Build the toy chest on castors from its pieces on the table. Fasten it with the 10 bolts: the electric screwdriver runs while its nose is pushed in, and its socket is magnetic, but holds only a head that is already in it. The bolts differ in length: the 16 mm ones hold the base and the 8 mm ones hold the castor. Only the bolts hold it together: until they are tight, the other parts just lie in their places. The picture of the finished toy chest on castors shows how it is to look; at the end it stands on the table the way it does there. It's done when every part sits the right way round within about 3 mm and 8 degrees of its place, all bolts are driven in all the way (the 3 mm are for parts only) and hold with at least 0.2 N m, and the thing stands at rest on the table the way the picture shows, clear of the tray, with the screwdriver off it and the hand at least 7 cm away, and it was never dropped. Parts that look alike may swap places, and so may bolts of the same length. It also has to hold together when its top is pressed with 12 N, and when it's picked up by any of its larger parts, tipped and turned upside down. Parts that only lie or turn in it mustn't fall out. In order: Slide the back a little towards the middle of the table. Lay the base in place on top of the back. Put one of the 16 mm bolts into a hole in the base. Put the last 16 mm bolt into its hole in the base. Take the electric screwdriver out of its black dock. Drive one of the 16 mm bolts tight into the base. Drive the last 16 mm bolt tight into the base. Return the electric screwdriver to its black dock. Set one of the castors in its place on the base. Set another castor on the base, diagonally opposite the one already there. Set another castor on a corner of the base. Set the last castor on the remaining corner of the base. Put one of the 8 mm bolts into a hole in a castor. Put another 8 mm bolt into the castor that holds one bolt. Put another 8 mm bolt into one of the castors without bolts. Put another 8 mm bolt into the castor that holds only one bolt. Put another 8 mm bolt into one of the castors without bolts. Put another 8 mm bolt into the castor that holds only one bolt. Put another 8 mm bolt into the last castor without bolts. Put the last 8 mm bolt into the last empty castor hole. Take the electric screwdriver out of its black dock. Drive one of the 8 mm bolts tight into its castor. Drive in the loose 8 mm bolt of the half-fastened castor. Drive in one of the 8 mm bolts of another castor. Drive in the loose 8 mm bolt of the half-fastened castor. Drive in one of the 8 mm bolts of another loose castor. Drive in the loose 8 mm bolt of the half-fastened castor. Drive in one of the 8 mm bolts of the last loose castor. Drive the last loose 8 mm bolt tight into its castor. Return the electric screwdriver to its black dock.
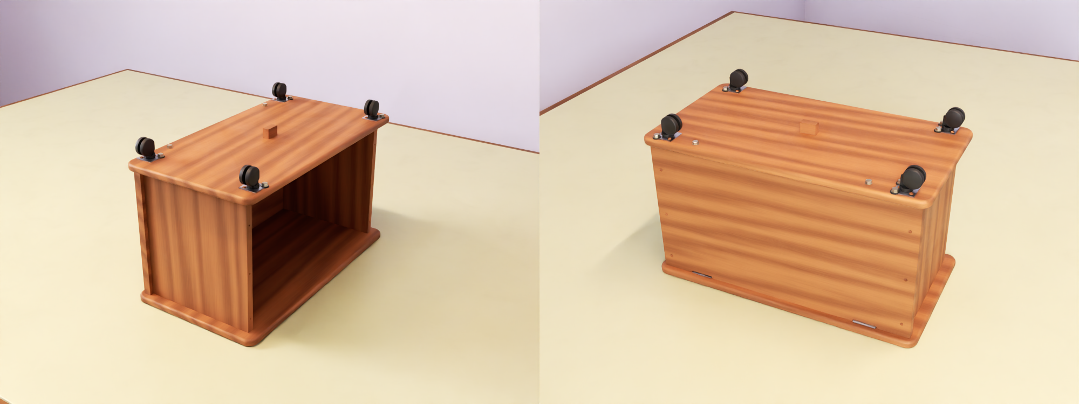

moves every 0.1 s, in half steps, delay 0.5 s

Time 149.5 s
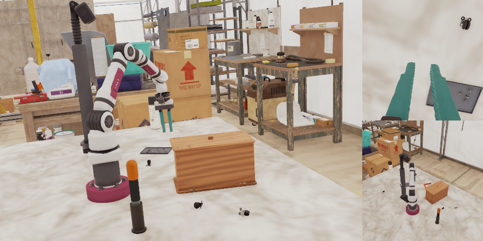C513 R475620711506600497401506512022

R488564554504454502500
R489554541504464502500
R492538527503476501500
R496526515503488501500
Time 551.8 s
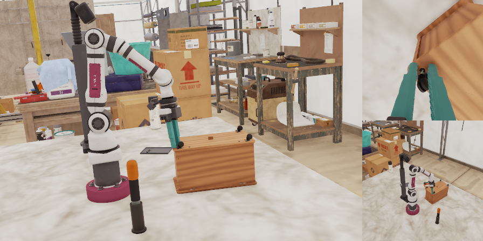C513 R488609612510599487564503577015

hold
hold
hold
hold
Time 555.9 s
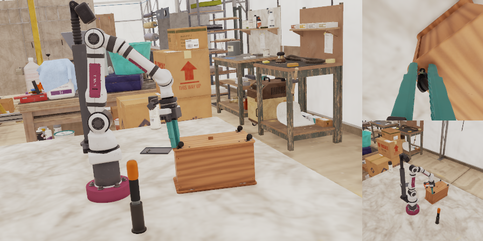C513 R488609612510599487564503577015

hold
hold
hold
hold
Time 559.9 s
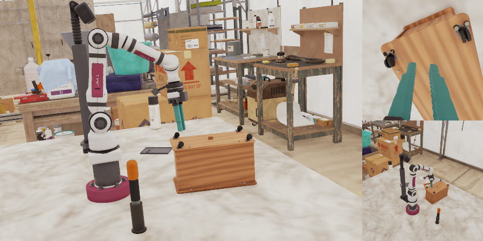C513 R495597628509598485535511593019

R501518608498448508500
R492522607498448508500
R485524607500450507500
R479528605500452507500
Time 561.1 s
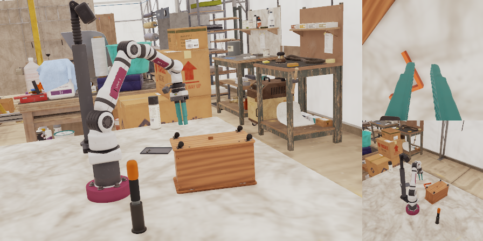C513 R494608693508598483429517569023

R438552580500462507500
R436554577501462509500
R433556572501462509500
R430558569500464507500
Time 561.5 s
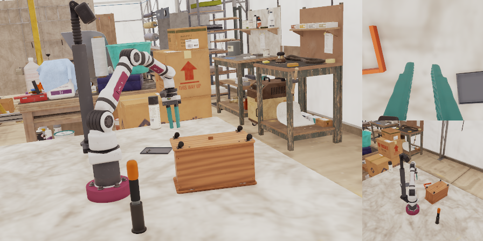C513 R483616712507598484411513545022

R430558564500466507500
R431558556500468507500
R438556547500470507500
R448552537502476506500
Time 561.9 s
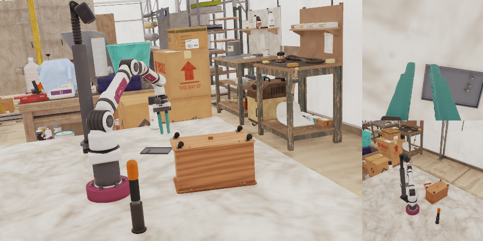C513 R470627728506598484402509519022

R458544531502482503500
R471532522502488503500
R485522513
R493514504501498502500
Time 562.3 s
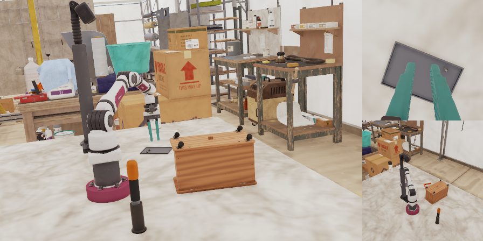C513 R455638740505598483400505495022

R498506501
hold
hold
hold
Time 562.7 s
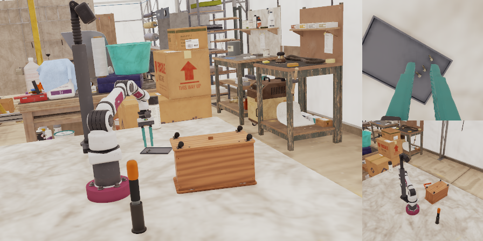C513 R448646745505599484401502483022

hold
hold
hold
hold
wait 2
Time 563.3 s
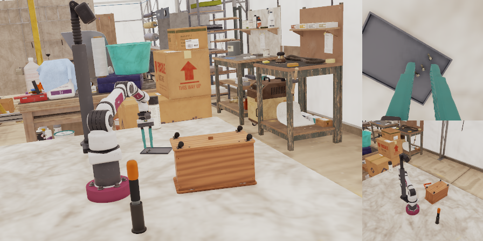C513 R447647745505599484401502483022

hold
R500500500500500500503
R500502500
R500504500500500500495
R500506500
R500508500500500500489
R498510501
R498512501
R498512501
R498510501
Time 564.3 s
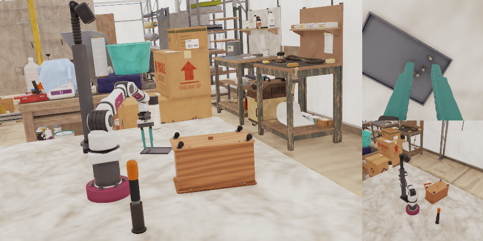C513 R447648745505599484401502483024

R500508500
R500508500500502500503
R500506500
R500504500
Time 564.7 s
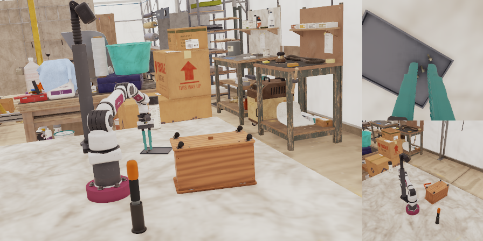C513 R447650745504599484401502483014

R500504500500500500483
hold
hold
hold
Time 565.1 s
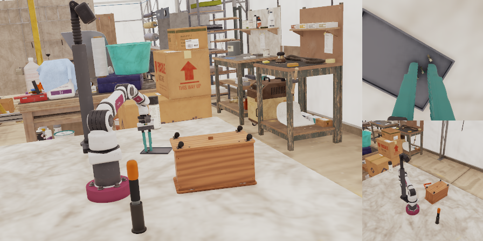C513 R447652746504599484401502484014

hold
hold
hold
hold
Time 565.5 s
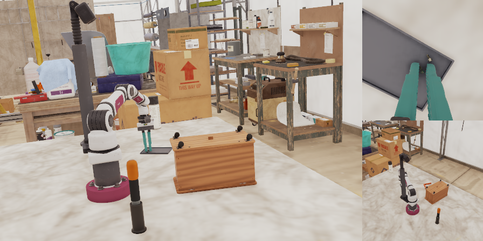C513 R447652746504599484401502484006

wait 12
R502502499
R502498499
R501492497500498500500
R501482494500496500500
R502474489500490500500
R502466482501480502500
R502464470501470502500
R501466458501460502500
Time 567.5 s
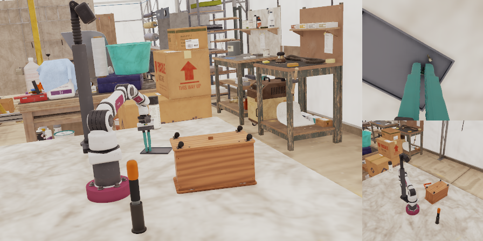C513 R447652746504599484401502484006

R501472448500450500500
R501480441500442500500
R501488437500438500500
R502496436499436498500
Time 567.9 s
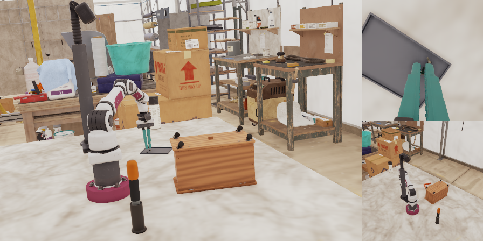C513 R447647743505599485403501476006

R501506437499438498500
R501516437496440498500
R500524442496446498500
R499530452496456498500
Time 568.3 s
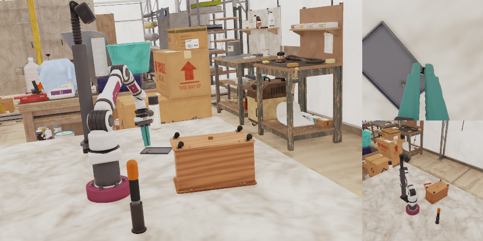C513 R447641734509599489416502445006

R500534464499466498500
R500534476499476498500
R502530484499486498500
R501522494
